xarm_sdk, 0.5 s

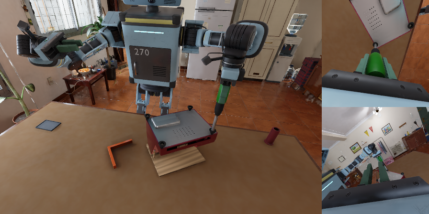R 549 -142 521, 2 99 10, 94 2 -34, 18. L 507 388 367, 1 0 -100, -99 17 -1, 37. Base. Camera 1050 252 649, -82 -15 -55, -20 98 3
right.set_servo_cartesian([549.0, -141.6, 520.7, -73.3, -69.1, -16.7])
right.set_gripper_position(141)
left.set_servo_cartesian([507.4, 387.8, 366.7, -179.7, 0.1, -99.6])
left.set_gripper_position(290)
base.move(0.0, 0.0, 0.0)

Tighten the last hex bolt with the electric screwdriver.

right.set_servo_cartesian([549.4, -141.0, 521.1, -73.3, -69.1, -16.6])
left.set_servo_cartesian([508.1, 387.8, 362.0, -179.6, -0.2, -99.7])
left.set_gripper_position(0)
